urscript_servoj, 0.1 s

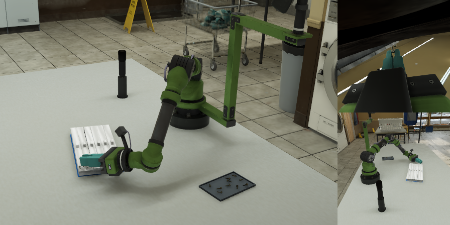R joints -52 67 -11 72 -98 93 -68, 506 210 815, 65 -74 -20, 76 65 5, 6. Camera 950 1445 1538, -47 -79 -40, -87 50 3
servoj([-0.9132, 1.1716, -0.1991, 1.2623, -1.7096, 1.6197, -1.1817])
rq_move(238)

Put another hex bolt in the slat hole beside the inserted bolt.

servoj([-0.9128, 1.1769, -0.1989, 1.2588, -1.7088, 1.6197, -1.1808])
rq_move(255)
